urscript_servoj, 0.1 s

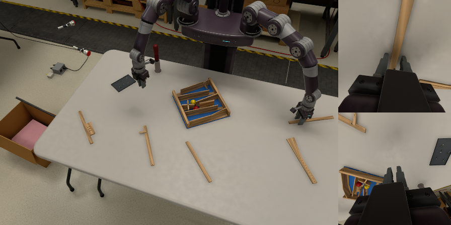R joints 22 35 49 62 0 34 0, 462 -349 192, 0 0 -100, -38 -93 0, 14. L joints 57 89 7 56 0 28 59, 318 585 15, 0 0 -100, 90 43 0, 35. Torso joints 846. Base. Camera 1486 212 1372, -58 -23 -78, -32 95 -4
servoj([0.3864, 0.6068, 0.8635, 1.0796, 0.0077, 0.5919, -0.0078]) # right
rq_move(218) # right
servoj([0.9957, 1.5510, 0.1220, 0.9812, 0.0015, 0.4825, 1.0216]) # left
rq_move(159) # left
set_torso([0.846])
set_base([0.000, 0.000, 0.0000])

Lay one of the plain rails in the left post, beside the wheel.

servoj([0.9971, 1.5533, 0.1234, 0.9807, 0.0088, 0.4765, 1.0124]) # left
rq_move(164) # left
